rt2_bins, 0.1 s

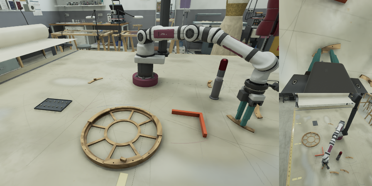R 344 456 20, 0 0 -100, -99 -11 0, 30. Camera 882 136 418, -85 -17 -49, -19 98 -1

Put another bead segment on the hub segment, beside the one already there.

0 128 128 128 128 128 128 255
